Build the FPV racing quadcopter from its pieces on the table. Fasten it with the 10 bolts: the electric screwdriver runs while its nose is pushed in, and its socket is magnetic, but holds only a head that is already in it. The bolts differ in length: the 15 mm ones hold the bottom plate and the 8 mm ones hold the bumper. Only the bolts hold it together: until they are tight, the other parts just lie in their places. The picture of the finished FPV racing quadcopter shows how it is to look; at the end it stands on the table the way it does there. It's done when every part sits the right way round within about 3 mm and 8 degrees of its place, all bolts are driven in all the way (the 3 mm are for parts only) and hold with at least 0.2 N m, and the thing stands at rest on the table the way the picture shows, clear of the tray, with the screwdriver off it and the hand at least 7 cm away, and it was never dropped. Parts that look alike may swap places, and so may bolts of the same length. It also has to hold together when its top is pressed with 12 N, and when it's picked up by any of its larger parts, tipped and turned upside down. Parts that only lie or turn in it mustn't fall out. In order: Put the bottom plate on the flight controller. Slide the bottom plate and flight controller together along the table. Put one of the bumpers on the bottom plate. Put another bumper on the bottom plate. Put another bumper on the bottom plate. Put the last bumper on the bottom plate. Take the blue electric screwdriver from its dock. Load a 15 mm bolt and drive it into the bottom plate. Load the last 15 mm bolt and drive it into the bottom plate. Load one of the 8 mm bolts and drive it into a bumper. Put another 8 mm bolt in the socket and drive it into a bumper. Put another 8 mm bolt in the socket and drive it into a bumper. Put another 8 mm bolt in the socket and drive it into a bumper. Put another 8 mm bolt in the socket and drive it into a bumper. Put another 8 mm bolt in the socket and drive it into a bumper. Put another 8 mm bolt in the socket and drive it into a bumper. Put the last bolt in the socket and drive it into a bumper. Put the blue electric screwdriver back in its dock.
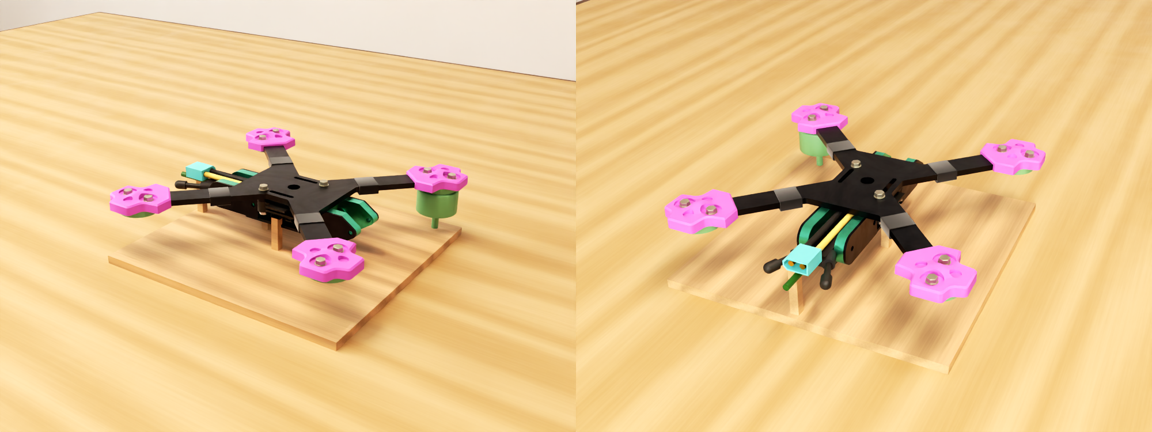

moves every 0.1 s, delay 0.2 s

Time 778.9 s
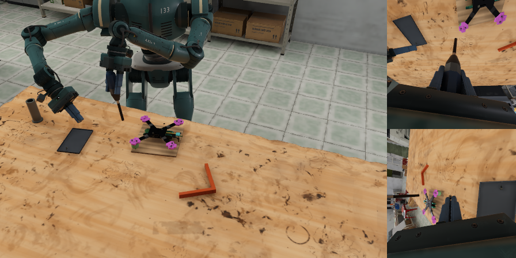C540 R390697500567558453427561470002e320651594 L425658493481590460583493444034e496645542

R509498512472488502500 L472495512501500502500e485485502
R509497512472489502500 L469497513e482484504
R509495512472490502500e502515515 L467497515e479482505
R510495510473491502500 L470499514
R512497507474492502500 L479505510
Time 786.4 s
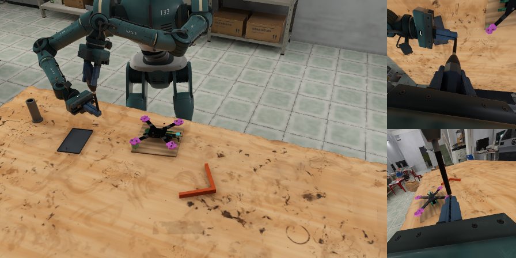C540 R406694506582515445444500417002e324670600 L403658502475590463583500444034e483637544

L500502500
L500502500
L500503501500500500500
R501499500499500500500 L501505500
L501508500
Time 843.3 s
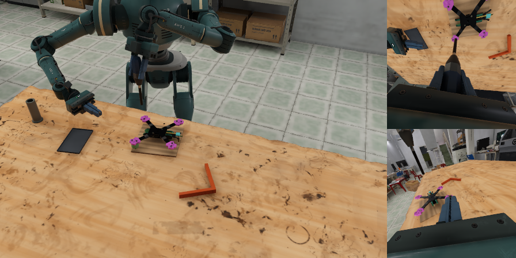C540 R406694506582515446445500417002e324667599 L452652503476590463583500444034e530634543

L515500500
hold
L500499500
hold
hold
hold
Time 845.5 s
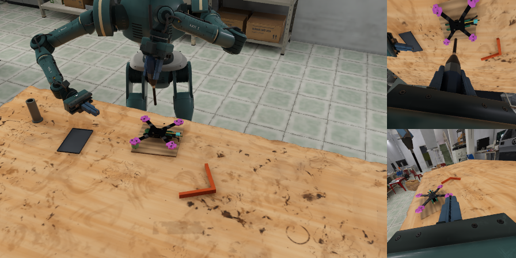C540 R401695508582517446446497416002e322664602 L460652503476590464583500444034e537635546

R505510476490492526500
R508512473489491528500
R509512471488489529500
R509511470488487529500
R508511470490485529500
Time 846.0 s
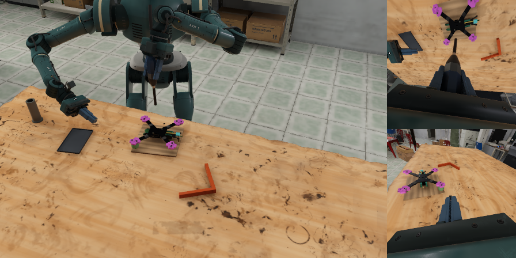C540 R403701498577543453469461413002e326661585 L460652503476590464583500444034e537635546

R507511472491483529500
R502511477491481529500
R495511484493479527500
R485511493495478525500
R477512500495477525500
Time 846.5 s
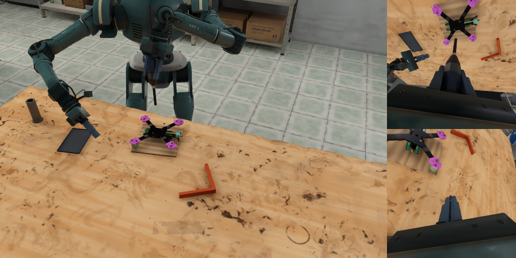C540 R406707483559573465525443422002e337660566 L460652503476590464583500444034e537635545

R471512506497475524500
R466512510499474523500
R465512511501474521500
R464511512502473520500
R464511512504472519500
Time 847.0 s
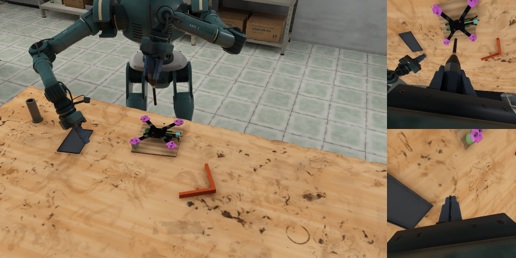C540 R391714485533593482579463451002e339656561 L460652503476590464583500444034e537635546

R465512512505473518500
R470513510505475516500
R475514509504479513500
R485514505502488508500
R494513502
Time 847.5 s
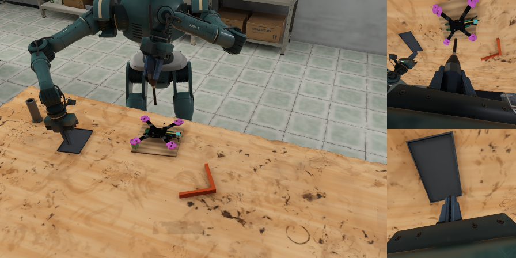C540 R372721490505600498600495496002e341654560 L460652503476590464583500444034e537635546

R499508500
R500503500500500500500
hold
hold
hold
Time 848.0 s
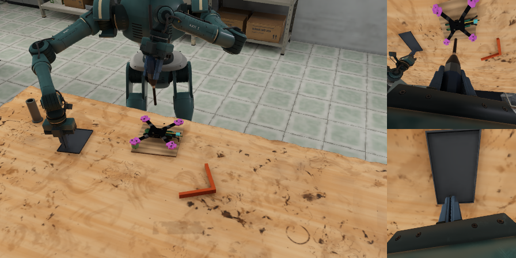C540 R369725491500600500600500503002e341655559 L460652503476590464583500444034e537635546

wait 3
R500501500
R500504500
R500506500
R500506500500500500515
R500504500500500500508
hold
R500496500
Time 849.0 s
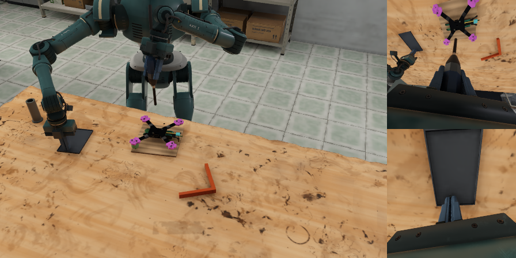C540 R369727491500600500600500503011e342656559 L460652503476590464583500444034e537635546

R500491500
R500492500
R500496500
hold
hold
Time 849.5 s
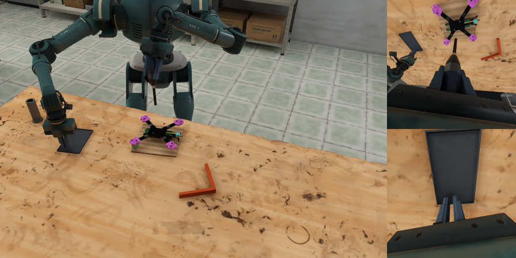C540 R369725491500600500600500503010e341655559 L460652503476590464583500444034e537635546

hold
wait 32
R500502501500502500500
R500505501500503500500
R500506501500503500500
R500505501
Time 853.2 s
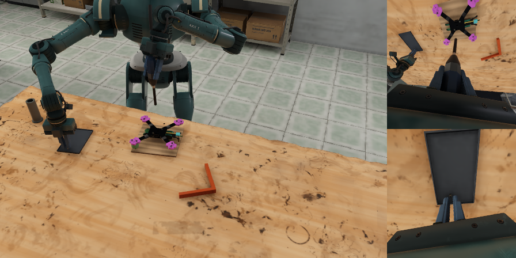C540 R369726491500600500600500501010e341656559 L460652503476590464583500444034e537635546

R500504500
R500503500
R500502500
hold
hold
